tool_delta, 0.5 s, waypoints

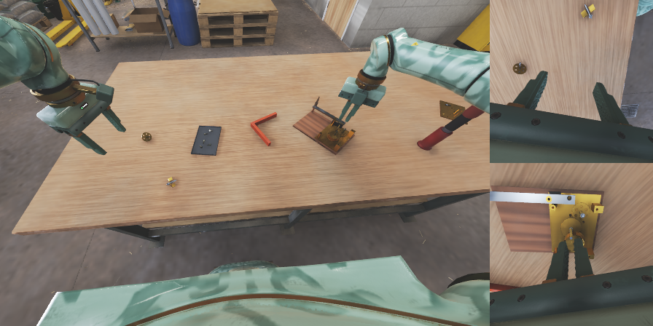R 360 404 455, -1 100 -4, 85 -1 -53, 11. L -353 325 285, 0 100 0, -23 0 -97, 70. Base. Camera 508, 0 84 54, 100 0 0

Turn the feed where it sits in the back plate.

R501500540 L500500500 B500500500
